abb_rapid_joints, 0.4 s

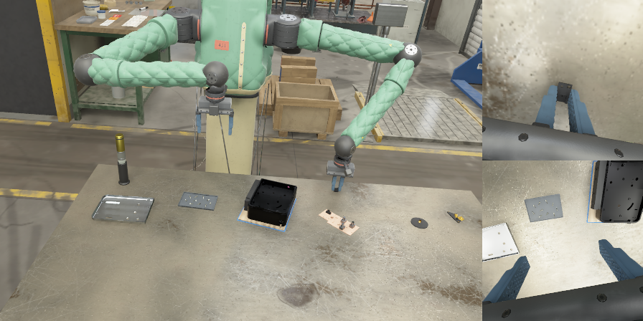R joints 80 32 -79 112 -96 97 -101, 690 -16 359, 0 1 -100, 2 100 1, 100. L joints 81 80 -124 118 65 -54 42, 497 508 21, 0 0 -100, -8 -100 0, 17. Torso joints 791. Base. Camera 2036 102 1041, -86 -1 -51, -4 100 5
T_ROB_R: MoveAbsJ [80.2,32.2,-79.3,111.5,-96.1,97.3,-100.8], vmax, fine, tool0;
T_ROB_R: g_MoveTo 99.9;
T_ROB_L: MoveAbsJ [81.1,79.6,-123.8,117.6,64.6,-54.0,42.4], vmax, fine, tool0;
T_ROB_L: g_MoveTo 17.4;
Set_torso [791.4];
Set_base [0.0,0.0,0.0];

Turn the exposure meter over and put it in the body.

T_ROB_R: MoveAbsJ [73.5,34.7,-75.8,115.8,-103.1,85.0,-83.0], vmax, fine, tool0;
T_ROB_R: g_MoveTo 78.0;
T_ROB_L: MoveAbsJ [80.3,79.9,-119.1,117.7,73.8,-55.3,35.9], vmax, fine, tool0;
T_ROB_L: g_MoveTo 0.1;
Set_torso [800.3];
Set_base [0.0,0.2,0.0];
